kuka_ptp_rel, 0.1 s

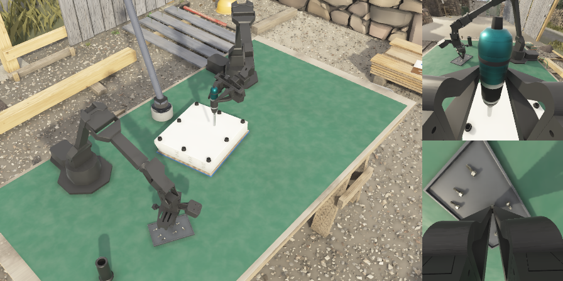R joints 7 27 92 1 62 -23, 508 -413 20, -1 1 -100, -49 87 1, 2. L joints 43 10 99 87 50 78, 327 2 257, -10 -96 -26, -100 10 2, 31. Camera 1256 -977 1271, -51 53 -67, 73 69 -1

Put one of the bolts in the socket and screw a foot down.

R: PTP_REL {A1 -0.24, A2 -1.42, A3 0.08, A4 2.15, A5 0.66, A6 1.13}
R: GRIP(0.0)
L: PTP_REL {A1 -1.08, A2 -2.33, A3 0.34, A4 -0.74, A5 0.83, A6 1.48}
L: GRIP(26.7)
